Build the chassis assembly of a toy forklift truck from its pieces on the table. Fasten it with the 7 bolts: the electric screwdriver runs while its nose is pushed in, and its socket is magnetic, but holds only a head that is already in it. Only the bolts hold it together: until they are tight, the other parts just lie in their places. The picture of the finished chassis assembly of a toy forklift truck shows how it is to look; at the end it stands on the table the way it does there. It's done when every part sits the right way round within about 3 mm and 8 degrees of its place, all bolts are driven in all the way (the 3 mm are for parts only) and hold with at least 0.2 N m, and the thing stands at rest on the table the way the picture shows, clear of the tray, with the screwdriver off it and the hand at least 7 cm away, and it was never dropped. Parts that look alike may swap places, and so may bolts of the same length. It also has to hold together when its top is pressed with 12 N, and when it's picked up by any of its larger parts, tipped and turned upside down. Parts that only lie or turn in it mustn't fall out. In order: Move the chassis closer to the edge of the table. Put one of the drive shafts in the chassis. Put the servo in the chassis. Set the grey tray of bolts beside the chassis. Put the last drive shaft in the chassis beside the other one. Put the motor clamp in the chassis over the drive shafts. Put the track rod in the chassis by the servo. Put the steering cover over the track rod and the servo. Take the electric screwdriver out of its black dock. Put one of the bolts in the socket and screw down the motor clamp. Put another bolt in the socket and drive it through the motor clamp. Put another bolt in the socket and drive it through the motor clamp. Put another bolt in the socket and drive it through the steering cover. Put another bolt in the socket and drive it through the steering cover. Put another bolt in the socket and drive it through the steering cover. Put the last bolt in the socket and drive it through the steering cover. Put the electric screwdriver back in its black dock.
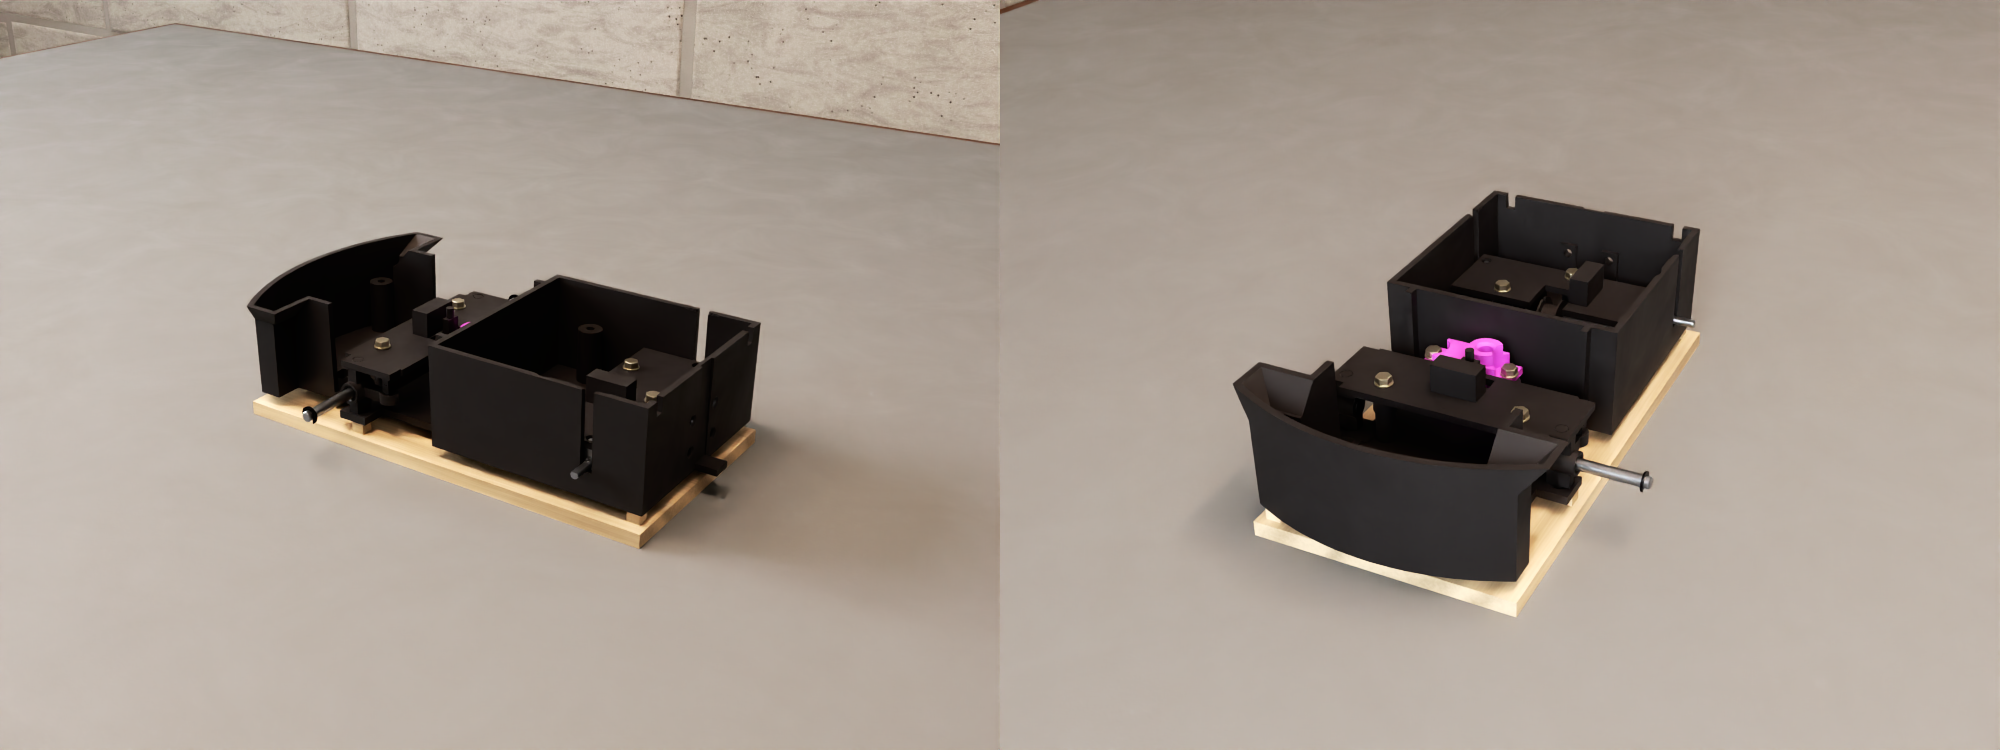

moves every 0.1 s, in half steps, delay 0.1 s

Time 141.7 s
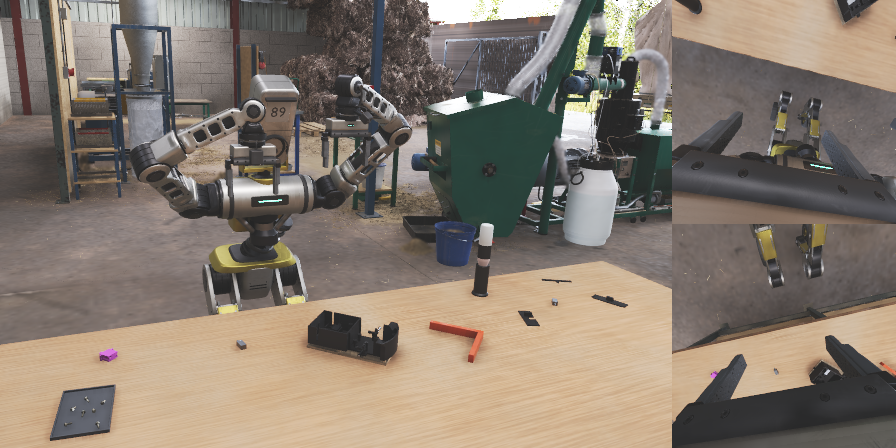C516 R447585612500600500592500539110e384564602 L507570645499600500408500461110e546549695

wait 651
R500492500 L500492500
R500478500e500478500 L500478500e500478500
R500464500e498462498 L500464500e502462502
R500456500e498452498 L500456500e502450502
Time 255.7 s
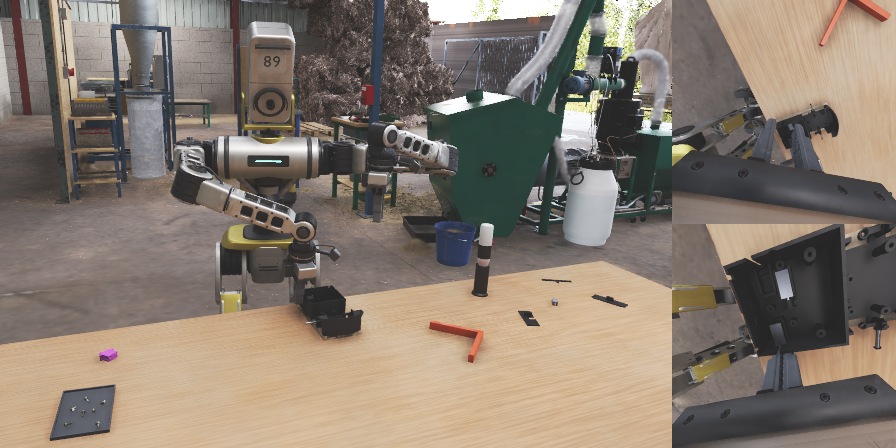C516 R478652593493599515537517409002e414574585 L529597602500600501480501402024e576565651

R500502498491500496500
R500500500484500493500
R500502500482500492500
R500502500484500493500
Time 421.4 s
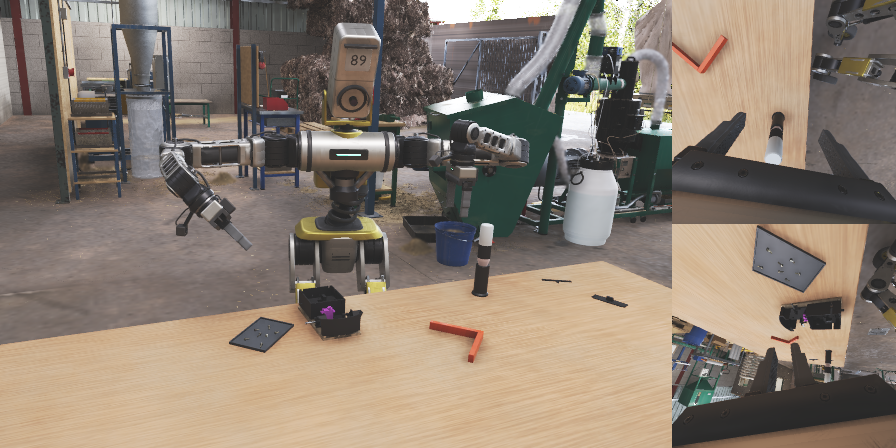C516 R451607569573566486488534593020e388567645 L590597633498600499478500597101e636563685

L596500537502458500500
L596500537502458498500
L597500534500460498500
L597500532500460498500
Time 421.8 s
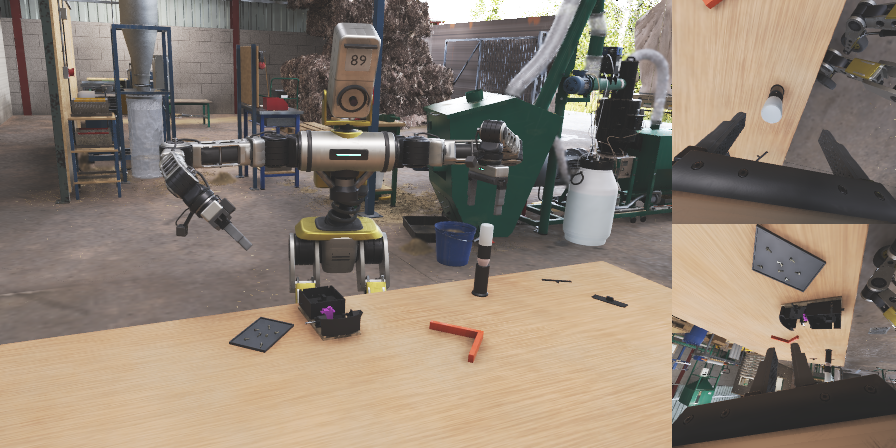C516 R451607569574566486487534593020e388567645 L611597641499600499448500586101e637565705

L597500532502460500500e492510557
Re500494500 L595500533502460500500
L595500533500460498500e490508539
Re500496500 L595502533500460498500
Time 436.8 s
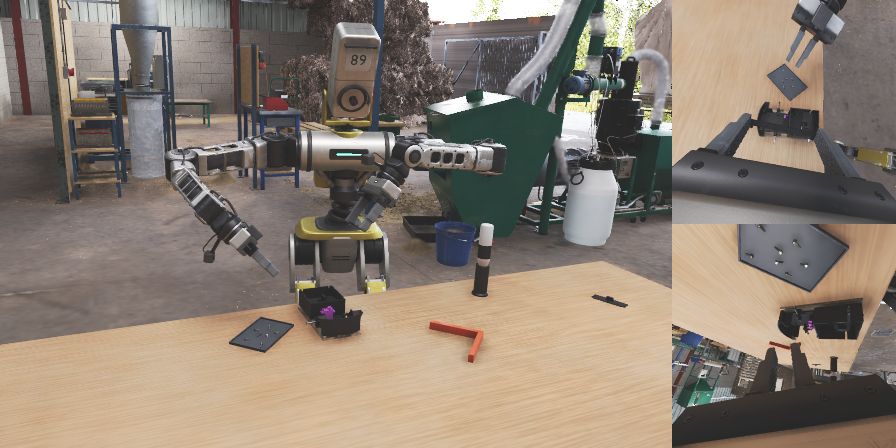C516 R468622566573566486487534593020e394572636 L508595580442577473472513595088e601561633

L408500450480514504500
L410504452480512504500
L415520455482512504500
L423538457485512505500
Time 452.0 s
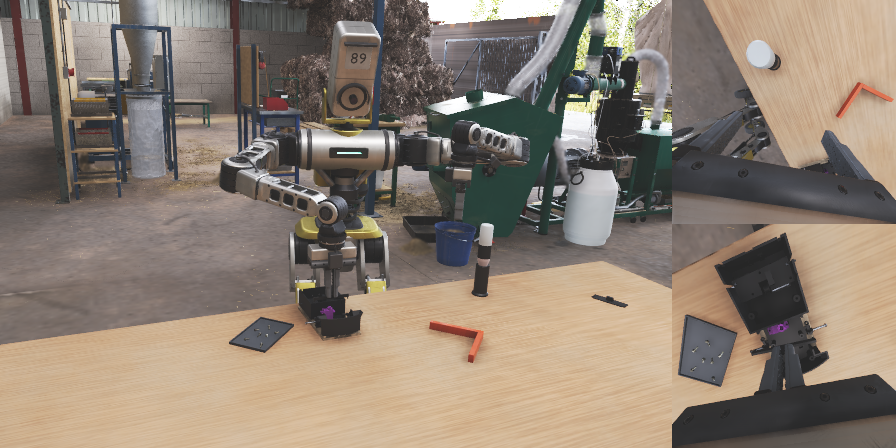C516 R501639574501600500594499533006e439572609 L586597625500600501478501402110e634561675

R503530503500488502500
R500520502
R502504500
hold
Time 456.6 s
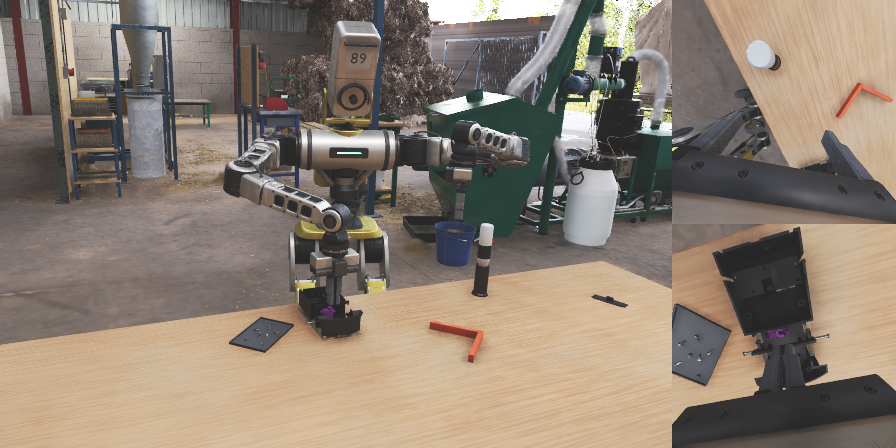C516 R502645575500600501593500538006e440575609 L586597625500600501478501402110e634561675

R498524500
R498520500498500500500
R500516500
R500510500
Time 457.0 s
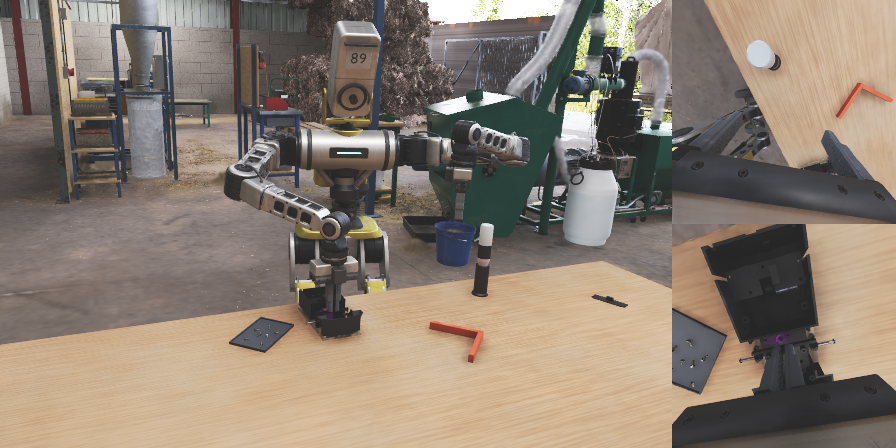C516 R501650575500600500593500538006e440577609 L586597625500600501478501402110e634561675

hold
hold
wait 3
R500502500
hold
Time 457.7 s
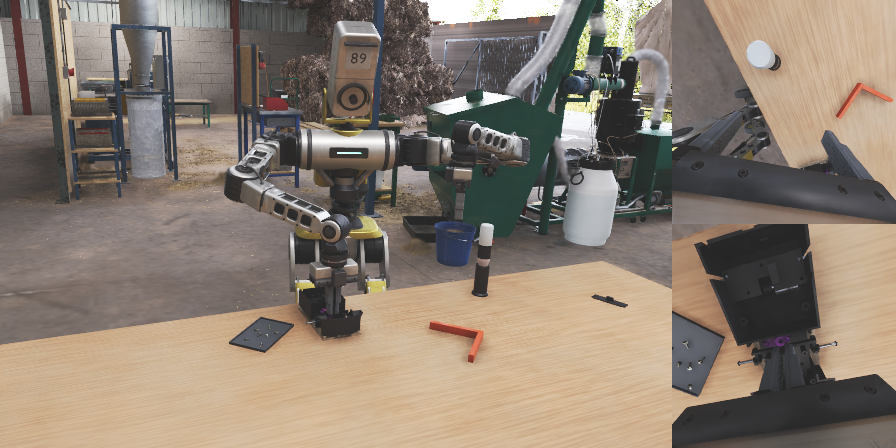C516 R501650575500600500593500538006e440577609 L586597625500600501478501402110e634561675

R500502500
R500502500
hold
R500502500500500500514
R500502500500500500506
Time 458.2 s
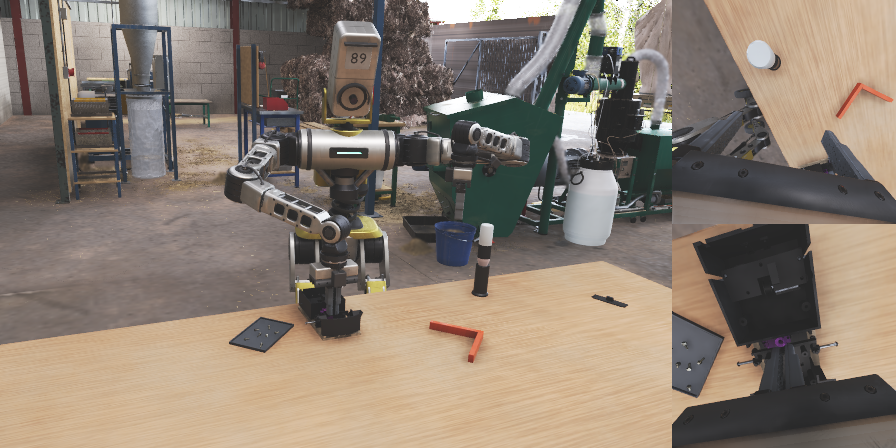C516 R501651575500600500593500538015e441577609 L586597625500600501478501402110e634561675

hold
hold
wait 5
Re500510500
Le501496504
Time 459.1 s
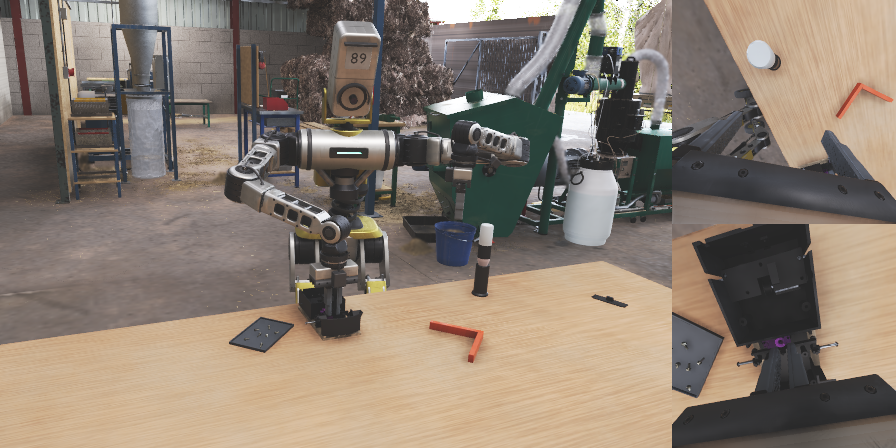C516 R501651575500600500593500538011e440578609 L586597626500600501478501402110e634561675

hold
hold
R500500500
hold
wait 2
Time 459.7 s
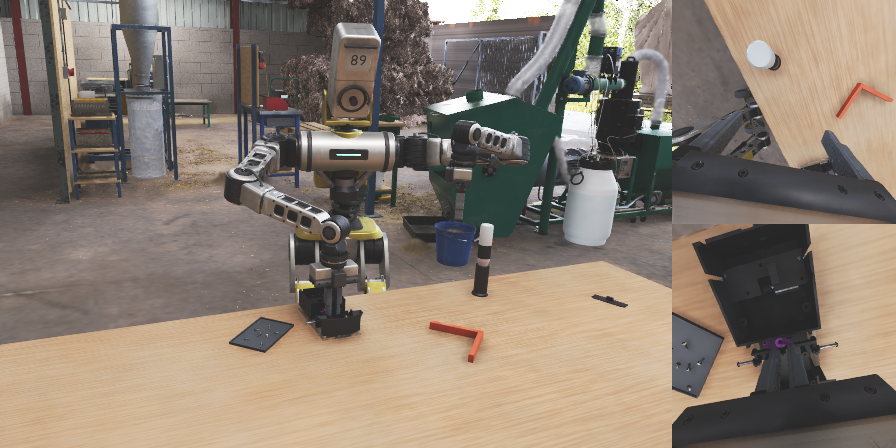C516 R501651575500600500593500538012e440579609 L586597625500600501478501402110e634560675

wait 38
R500494500
R500478500
R492464502500506500500
R470462504500520502500
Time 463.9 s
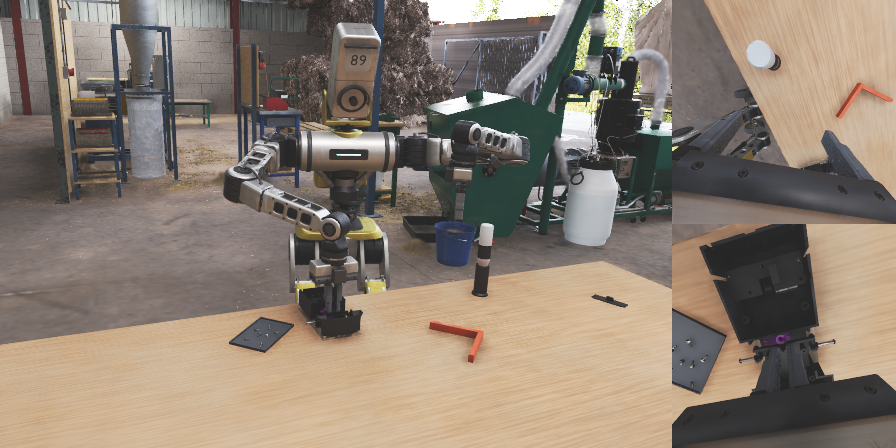C516 R501646575500600500593500536012e439577609 L586597625500600501478501402110e634560675

R448470505500536500500
R428482505502550500500
R415492506502558500519
R409498507500564500500
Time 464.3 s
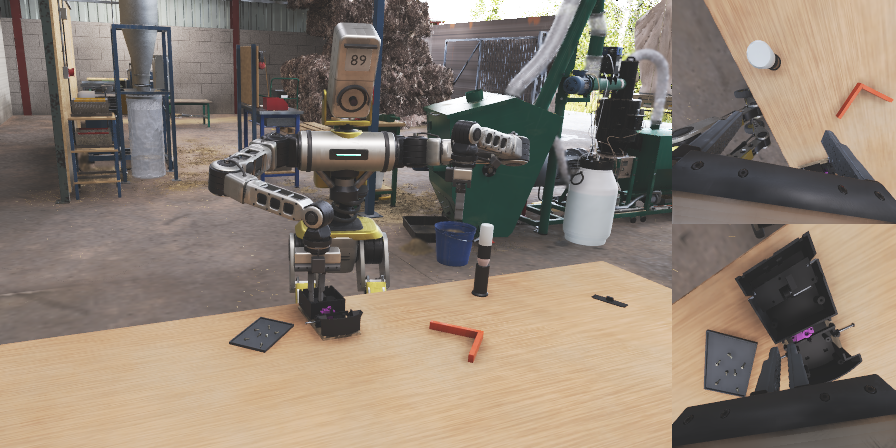C516 R483642576500600500600500496031e425574613 L586597625500600501478501402110e634560675

R408500508500566500500
R408500508500566500500
R406498508500568500500
R403498506502568500500
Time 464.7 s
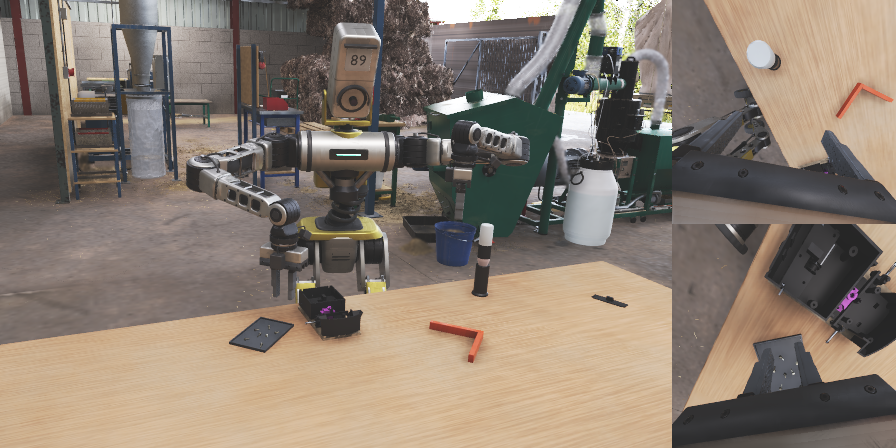C516 R463641578500600500585500447031e409573622 L586597625500600501478501402110e634560675

R400498503502568500500e444488545
R400498503500568502500
R403498504500568502500
R403500506500566500500
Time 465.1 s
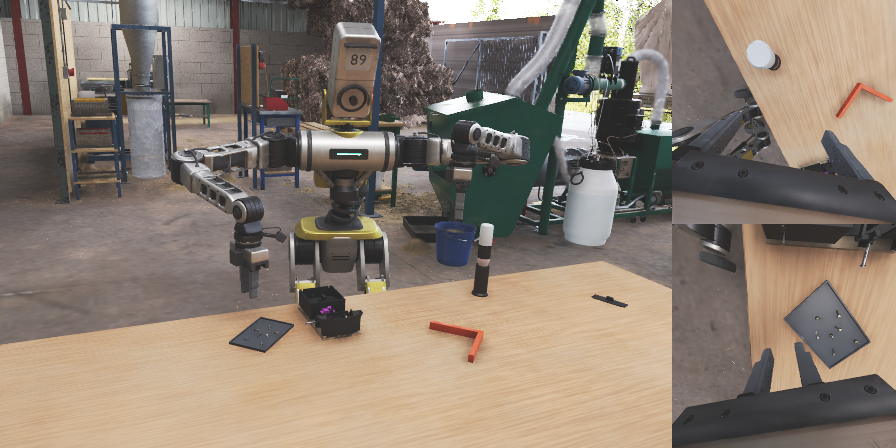C516 R441641579500600500547500412031e397571632 L586597625500600501478501402110e634560675

R401500507500566500500
R403500506500568500500
R403498506500568500500
R403498506500566500500
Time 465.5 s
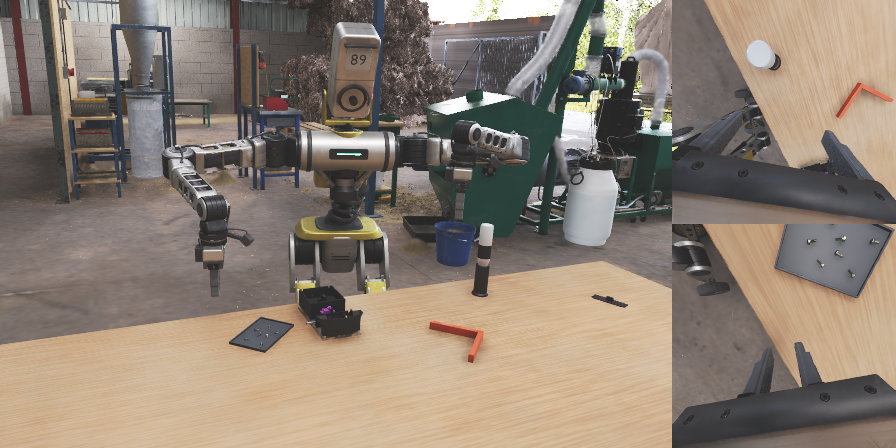C516 R422641580500600500503500400031e389571643 L586597625500600501478501402110e634560675

R405498506500566500500
R407500506500568502500
R406500508500568502500
R406500508500566500500
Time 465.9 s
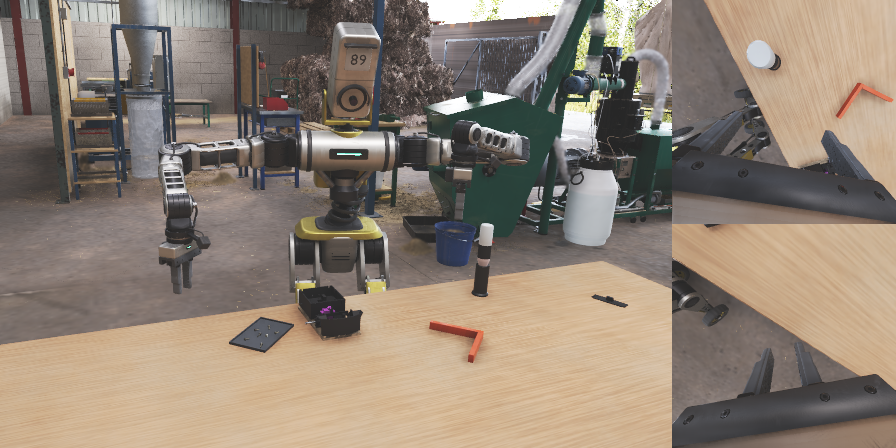C516 R399641582500600500448500415031e385570650 L586597625500600501478501402110e634560675

R406498508500566500500
R411498505500562500500
R423500504500552500500
R444502504500538502500
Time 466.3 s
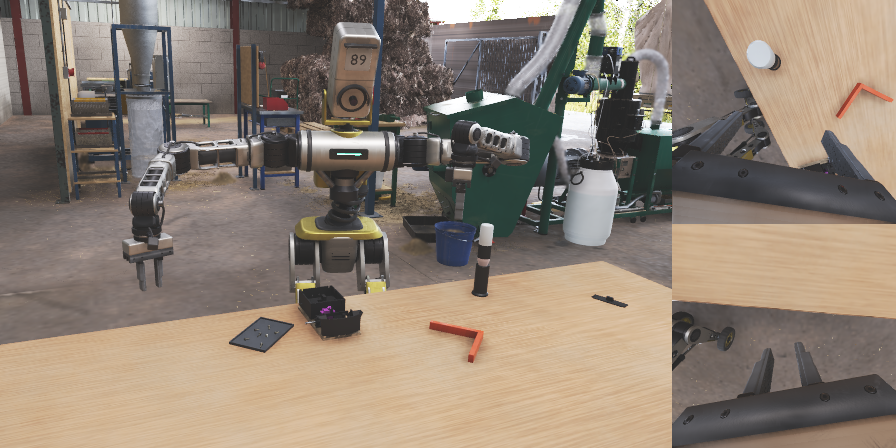C516 R382641583501600500419501442031e384570653 L586597625500600501478501402110e634560675

R464502504500526502500
R484502501500512500500
hold
hold
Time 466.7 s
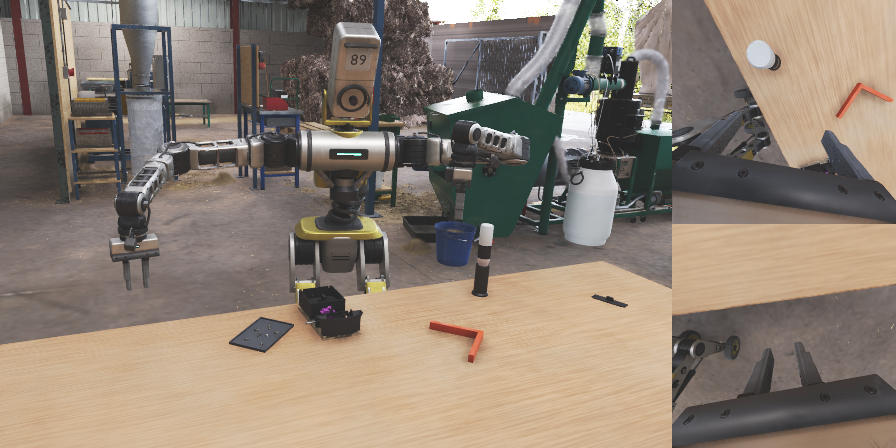C516 R377641583501600500412501452031e384570653 L586597625500600501478501402110e634560675

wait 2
R502500498 B500500502
R505500495 L503500503 B500500507
R512500487500498500500 L508500509500498500500 B500500513
R519498482500496500500e508494482 L513500514500496500500 B500500519
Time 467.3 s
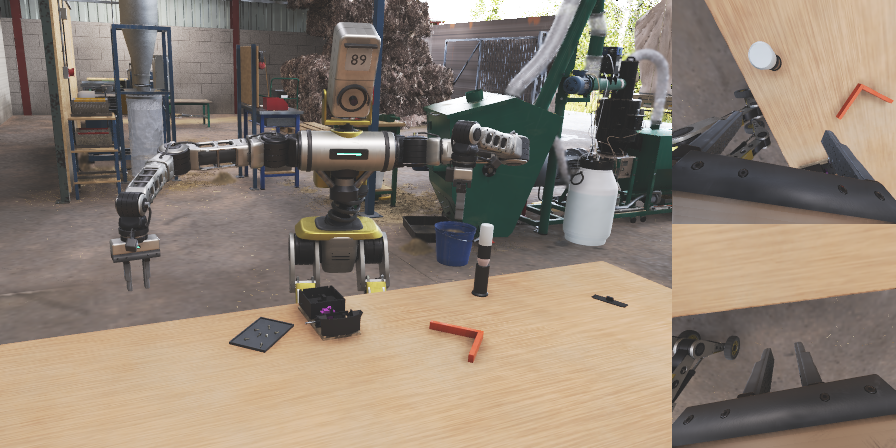C516 R380641581501600501413501451031e385570650 L587597627500600501480501402110e635560679

R522498479500494500500 L513500514500494500500 B500500525
R524500477500494500500 L514500516500494500500 B500500531
R524502478500494500500 L512502516500494500500 B500500536
R522500481500494500500 L512500516 B500500541
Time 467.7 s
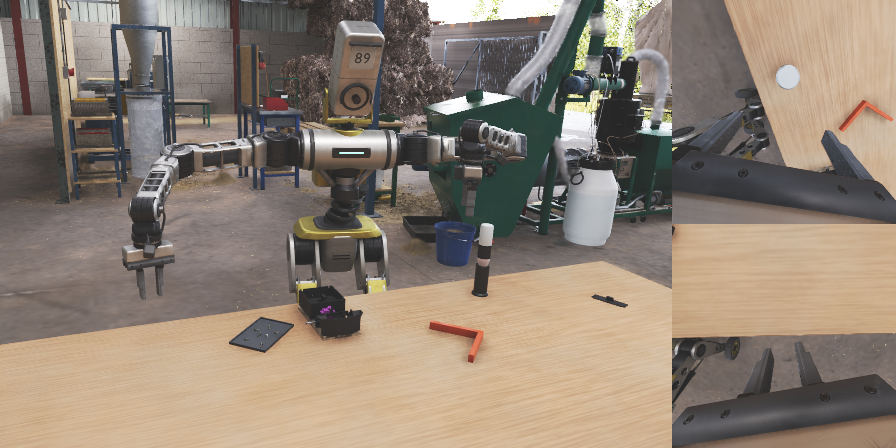C516 R395641566501600501420501440031e394570634 L596597638500600501492501400110e637560696

R523500483 L511500514500496500500 B500500546
R523500485498496502500 L509500514500494500500 B500500552
R525500484498494500500 L508500517500494500500 B500500556
R524500487500496500500 L508500517500496500500 B500500560
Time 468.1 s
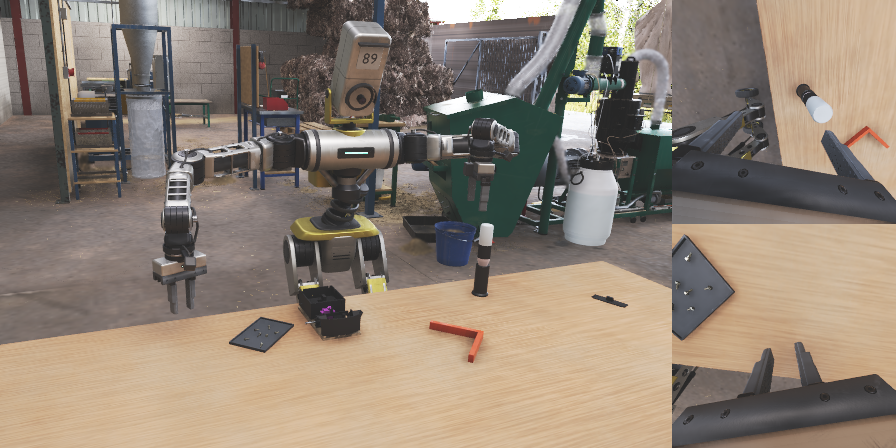C516 R422641548500600500432500426031e409571614 L606597655500600500511500401110e636561721

R522500489500496500500 L507500515500496500500 B500500564
R523500491500496500500 L505500513 B500500568
R521498491500496500500 L503500514500498500500 B500500571
R519498494 L503500514500496500500 B500500575
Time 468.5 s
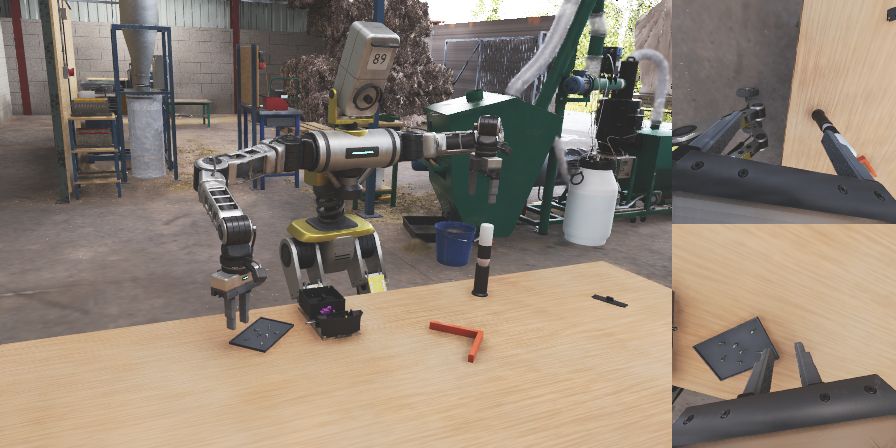C516 R465641532500600501454501411031e432571594 L614597683500600500536500407110e628561751

R518500496500498500500 L503500512 B500500577
R516500499500496500500 L502500510500498500500 B500500579
R512500499 L500500508500498500500 B500500581
R512500499 L500500508 B500500583
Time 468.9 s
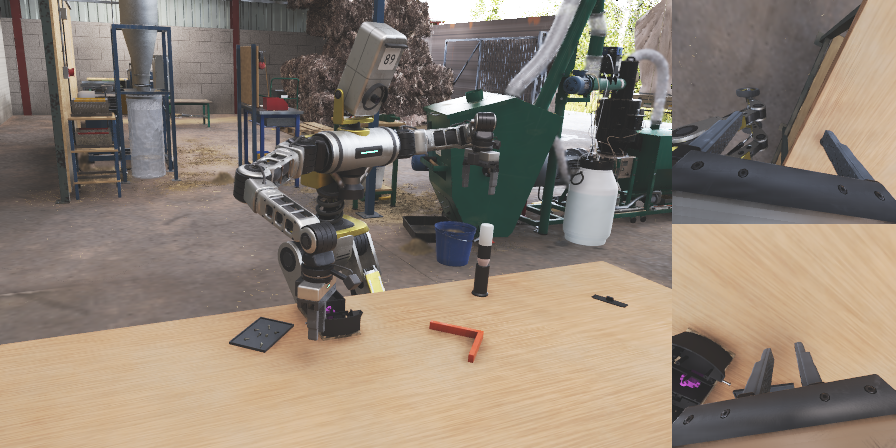C516 R505641527500600501476501403031e463572579 L616597708500600500556500417110e611562781

R510500500498498500500 L499500506500498502500 B500500584
R508500500 L499500504 B500500584
B500500584
B500500584
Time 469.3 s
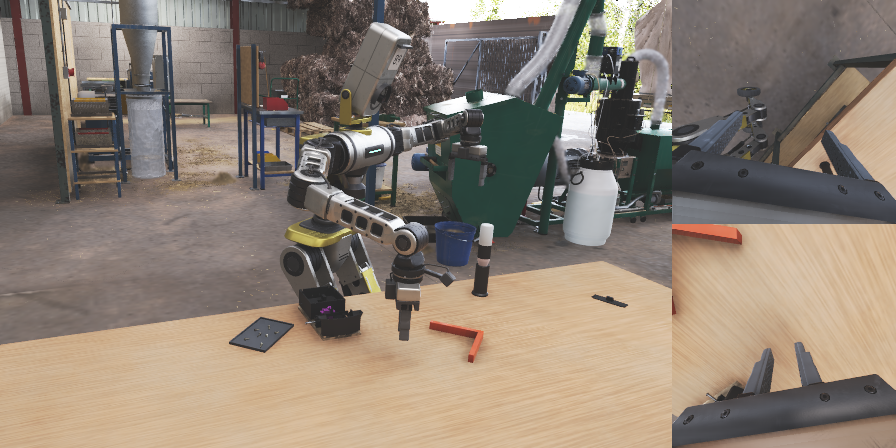C516 R557641534500600500505500400031e497572572 L609597740499600500578501438110e586562806

B500500584
B500500582
R496500499 L502500498 B500500581
R493500497 L503500495 B500500579
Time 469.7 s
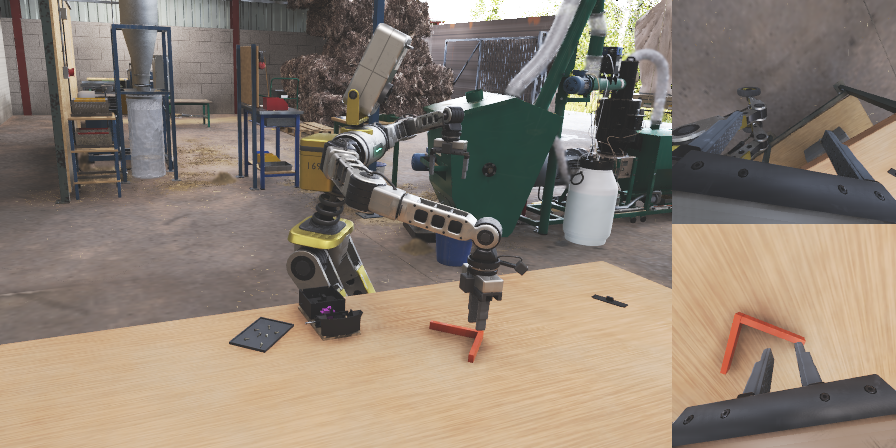C516 R593641550500600500527500404031e530572574 L598597762499600499590501457110e557562822

R493500495500502500500 L503500495 B500500577
R490500492 L503500495502502500500 B500500574
R488500490500502500500 L505500495 B500500571
R488500490500504500500 L507500492500504500500 B500500567
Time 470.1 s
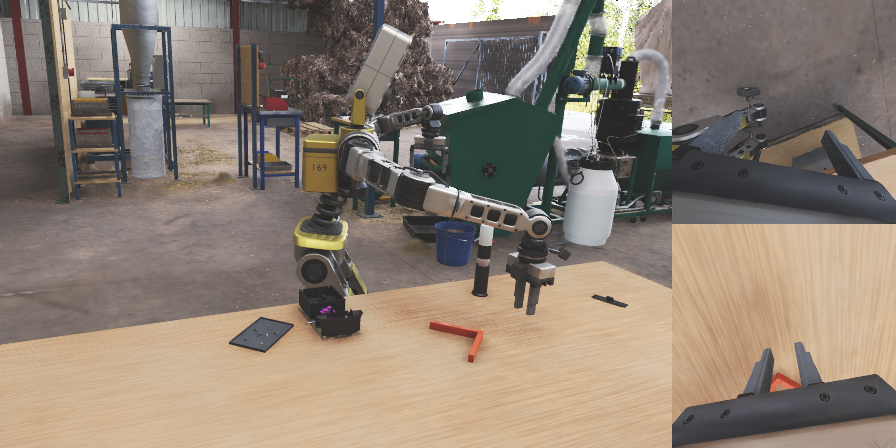C516 R624641572499600500548500412031e557572582 L582597781499600500598501478110e530561831

R487500488 L509500492 B500500564
R487500486500502500500 L510500492500504500500 B500500560
R486500484502504500500 L510500492 B500500555
R486500483 L510500492500504500500 B500500550
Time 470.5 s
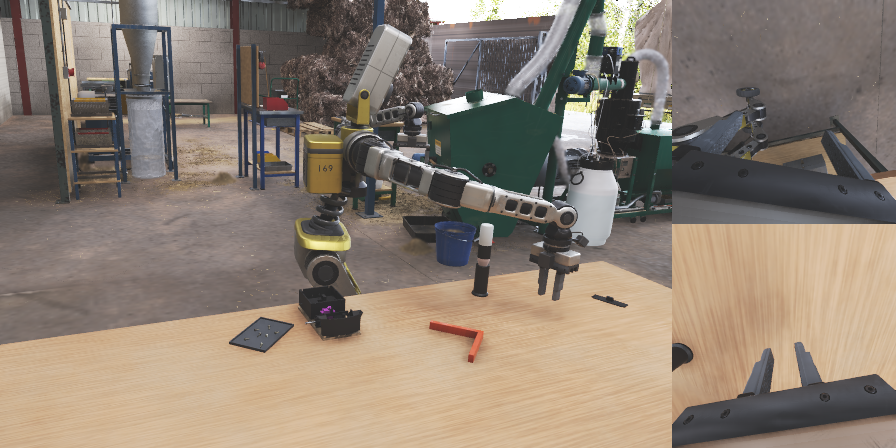C516 R644641594499600500562500422031e576571591 L568597792499600500600500495110e509561833

R485500479500504500500 L512498491500504500500 B500500546
R486500481500504498500 L514498491500504500500 B500500541
R485500479500504500500 L515500493500504500500 B500500535
R484500475500506500500 L514500491500504500500 B500500530
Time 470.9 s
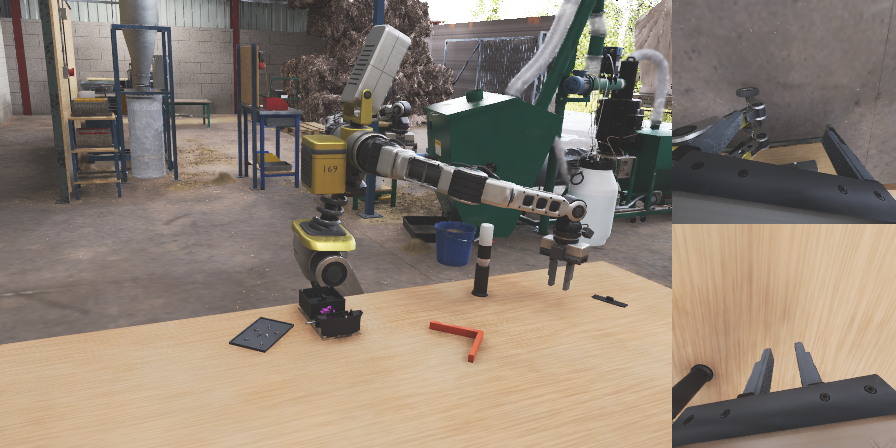C516 R655641611499600500571501429031e586571598 L557597799500600499600501506110e496561832

R484500473500506500500 L516500490500504500500 B500500524
R484500475500504500500 L518500490500506500500 B500500518
R484500475500504500500 L519500492500506500500 B500500512
R484500473500506500500 L519500492500506500500 B500500507
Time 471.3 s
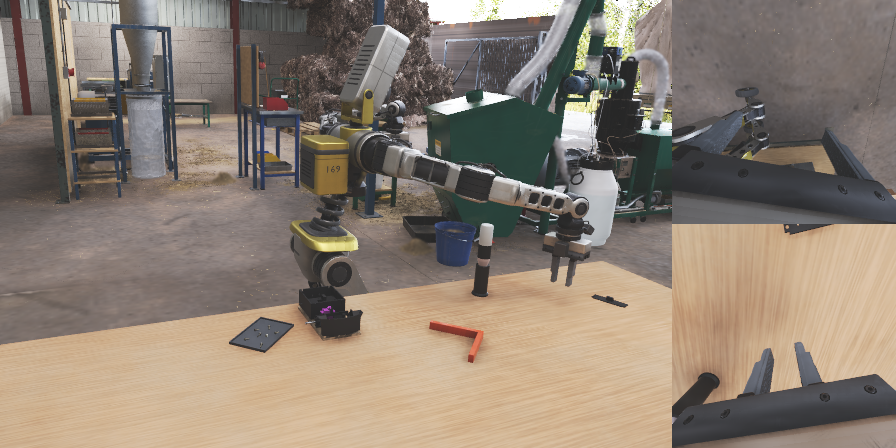C516 R657641614500600500572500431031e588570599 L555597800499600499600501508110e493560832

R484500473500506500500 L516500490 B503500502
R485500477500504500500 L514500491500504500500 B514500500
R490502484 L513500495500504500500 B528500500
R498504492500502502500 B541500500
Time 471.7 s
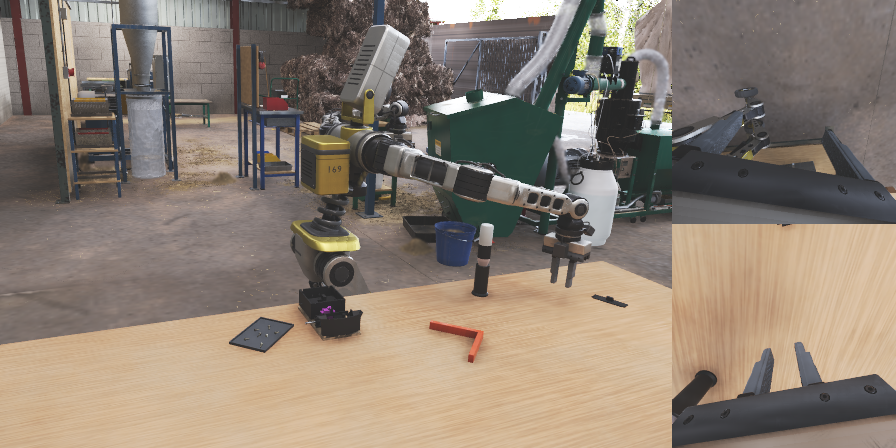C516 R658640611500600500570500429031e591569599 L561596800500600500600500506110e502560834

B551500500
L502502500 B558500499
L502502500 B559500499
B557500500
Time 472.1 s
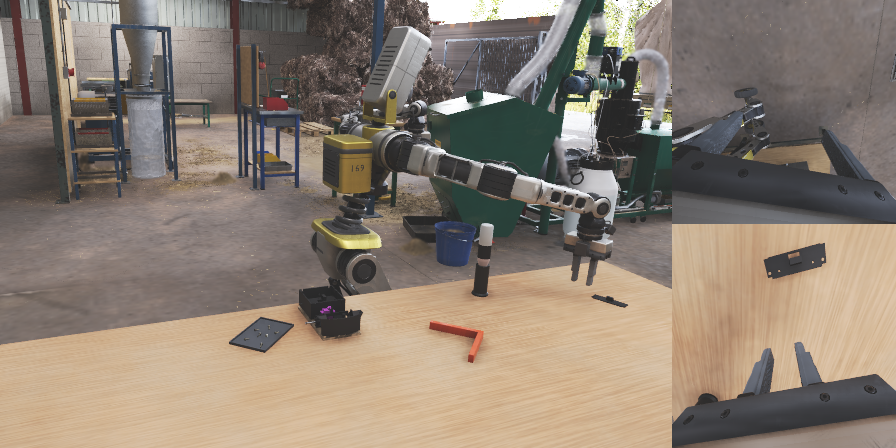C516 R682641620499600500569501428031e613569608 L586597810499600499600501505110e525560844

B551500500
B541500500
B528500500
B514500500
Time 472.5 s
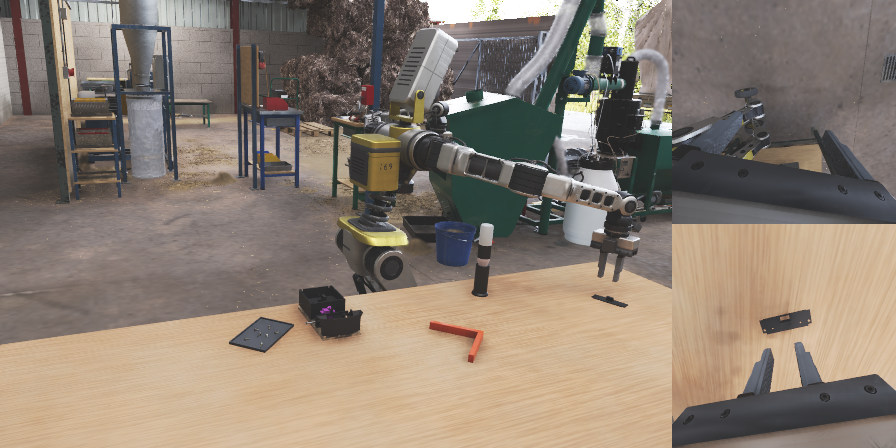C516 R698641627499600500569501428031e630570616 L603597817499600499600501505110e542560851

hold
hold
hold
hold
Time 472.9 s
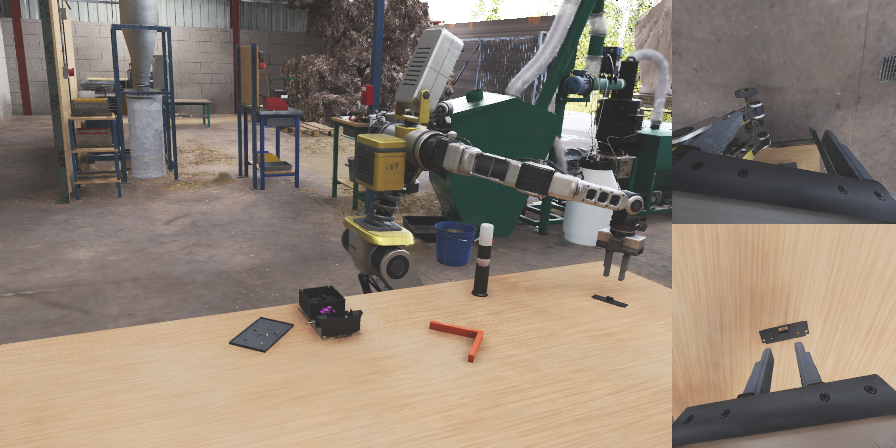C516 R700641628499600500569501428031e631569616 L604597817499600499600501505110e543560851

hold
hold
hold
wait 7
R500508500
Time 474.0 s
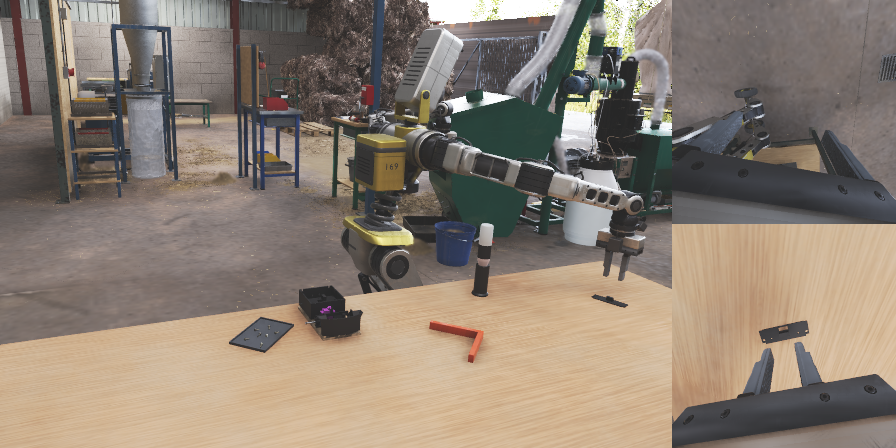C516 R700641628499600500569501428031e631569616 L604597818499600499600501505110e543560851

R502524500
R502536498
R502536498
R502524500500500498500
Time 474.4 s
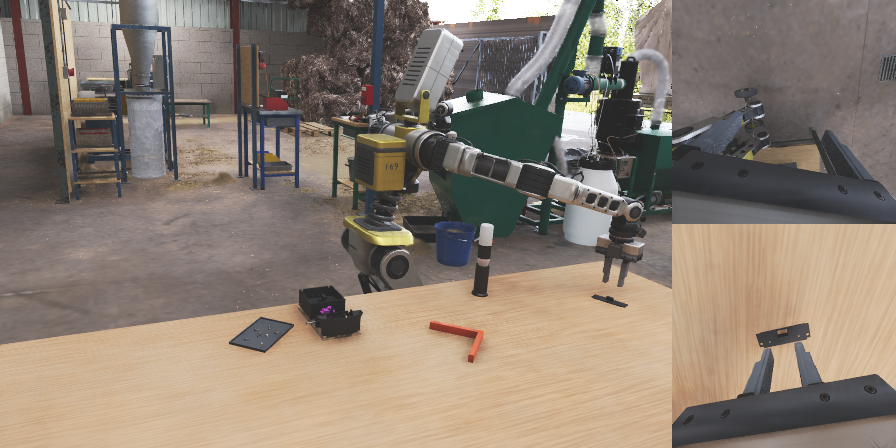C516 R700648627499600500569501428031e632571617 L604597817499600499600501505110e543560851

hold
hold
R500500500
hold
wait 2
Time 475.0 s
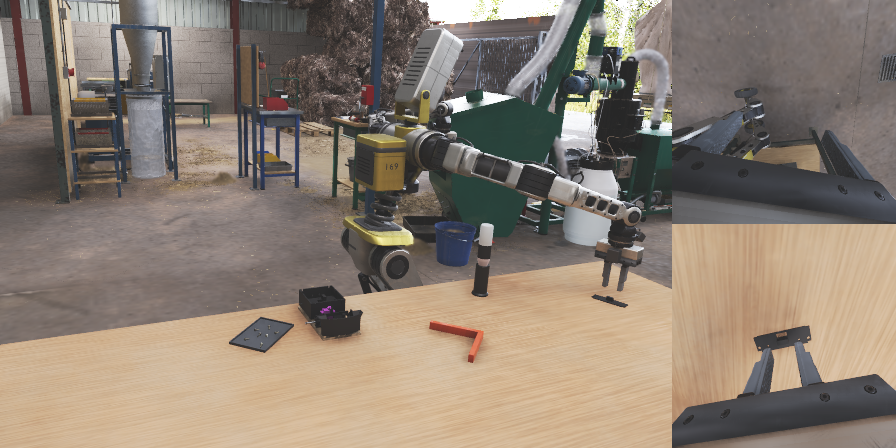C516 R700649627500600500569500428031e632572617 L604597817499600499600501505110e543560851

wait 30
R500504500
R500516500
R498528502
R498534502
R500532502
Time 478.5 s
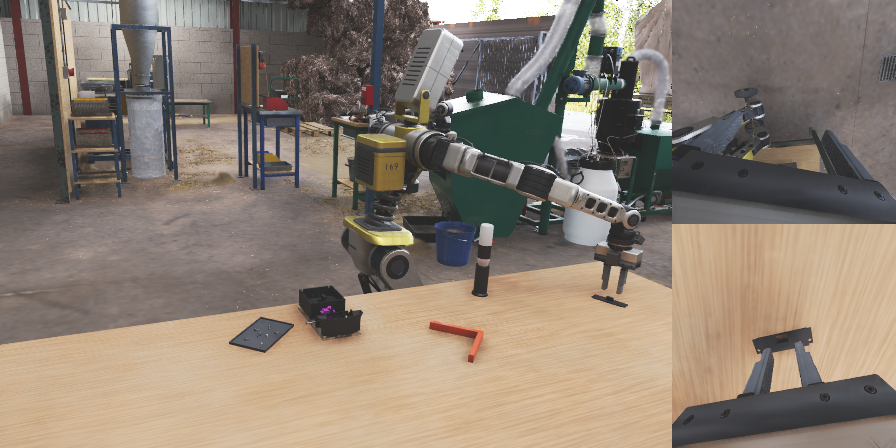C516 R700654628500600500569500428031e633573618 L604597817499600499600501505110e543560851

R500526500
R500520500
R500510500
R500502500500500500470
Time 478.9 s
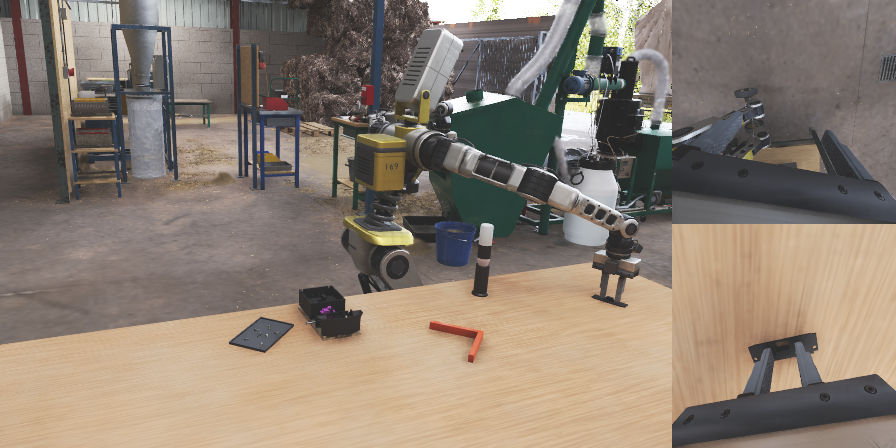C516 R700658628500600500569500428031e634575619 L604597817499600499600501505110e543560851

hold
R500500500
hold
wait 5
Re496516499
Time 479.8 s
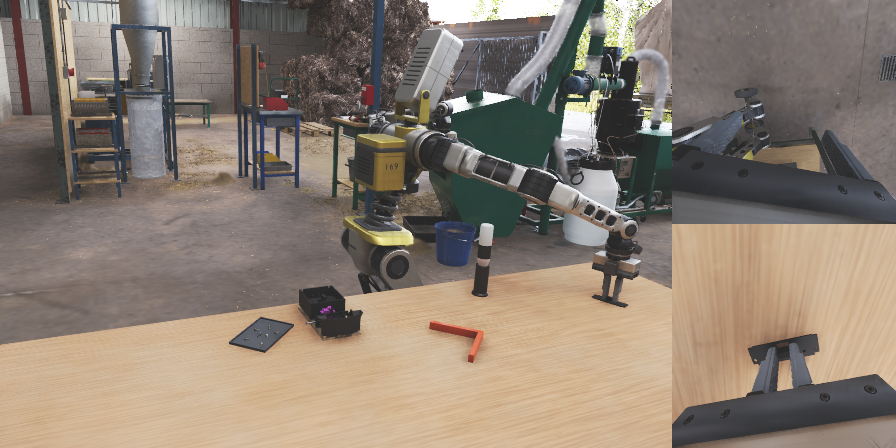C516 R700658628500600500569500428017e634575619 L604597817499600499600501505110e543560851

hold
hold
hold
hold
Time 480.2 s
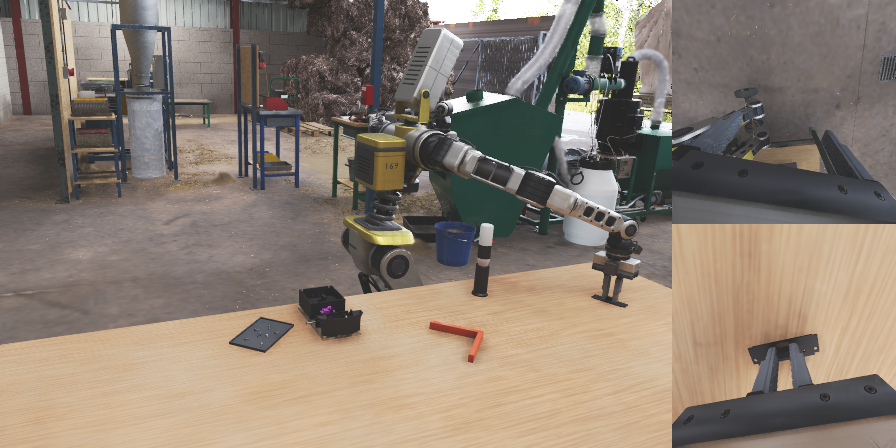C516 R700658628500600500569500428017e633577619 L604597817499600499600501505110e543559851

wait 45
R500494500
R498474502500496500500
R498456509500486500500
R496448517500466502500
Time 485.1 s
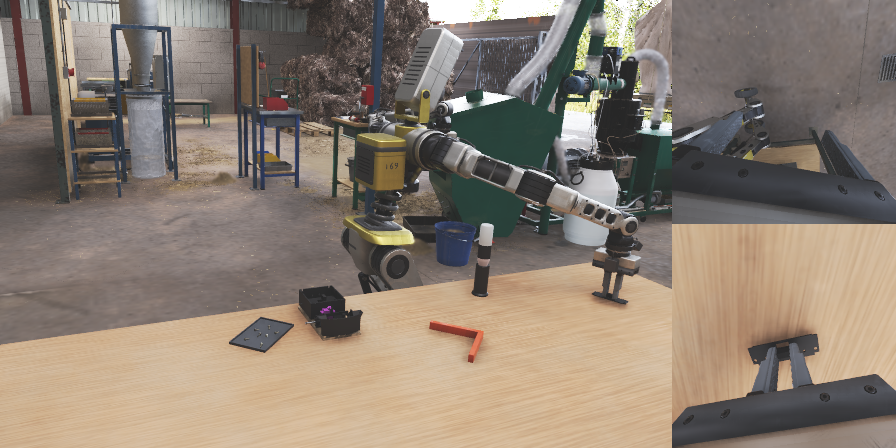C516 R700653629500600500573500431017e632575618 L604597817499600499600501505110e543559851

R493448526500448502500
R491450533500436500500
R489452533500432500500
R489452535500430500500
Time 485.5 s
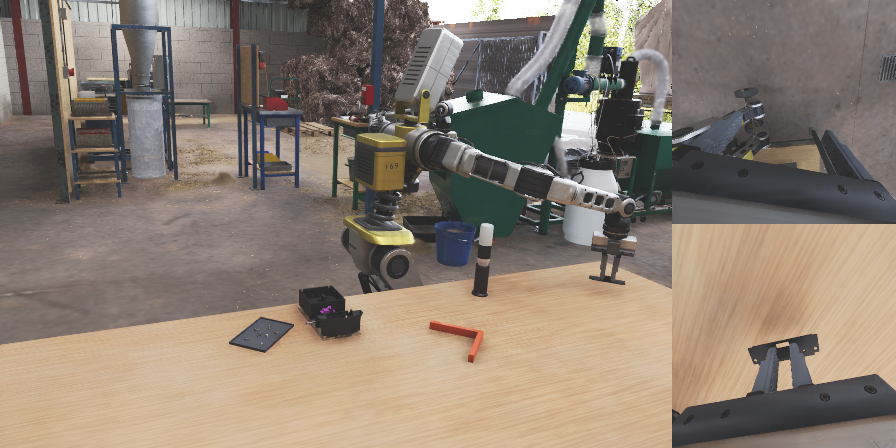C516 R698641636500600500597500477017e630571616 L604597817499600499600501505110e543559851

R490452537500430500500
R490454537500430502500
R489454535500430502500
R489454535500428500500
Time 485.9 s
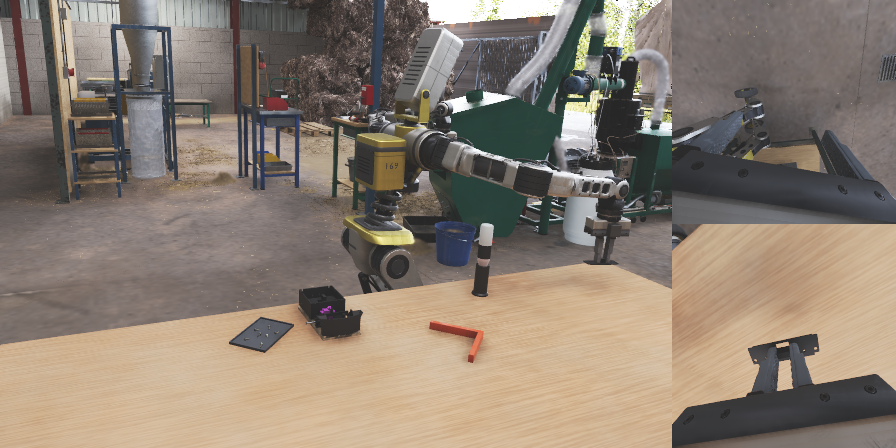C516 R696631643500600500597500524017e629570615 L604597817499600499600501505110e543559851

R489454535500428500500
R490454537500430500500
R490452539500430502500
R490450539500428502500
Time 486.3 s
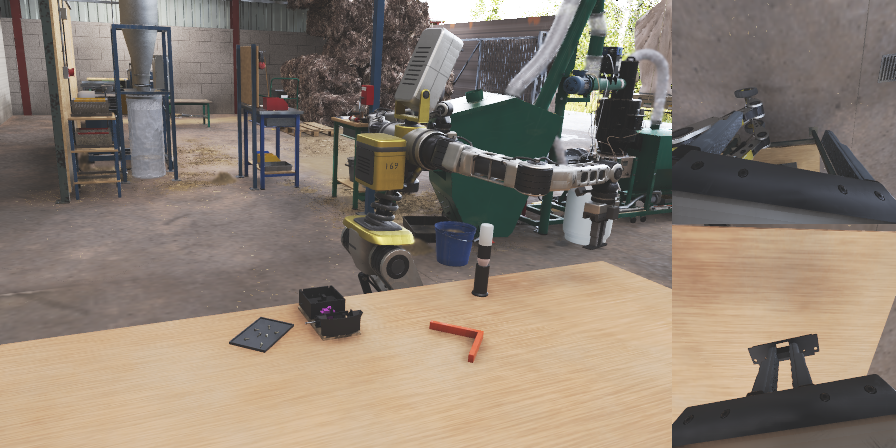C516 R693619652500600500566500575017e630568615 L604597817499600499600501505110e543559851

R490450537500428500500
R490452537500430500500
R488454537500430500500
R490452537500428500500
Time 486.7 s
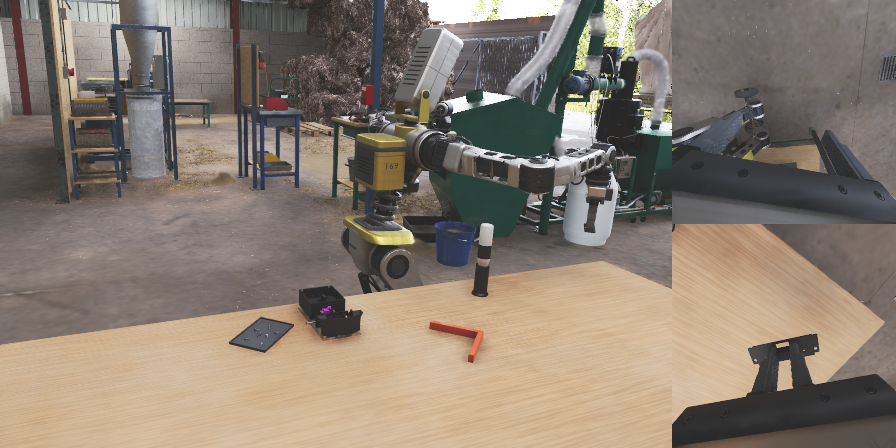C516 R691610659500600500524500597017e633567617 L604597817499600499600501505110e543559851

R489452535500430500500e517486513
R493456532500434500500
R494464530500442500500
R495474524500456500500
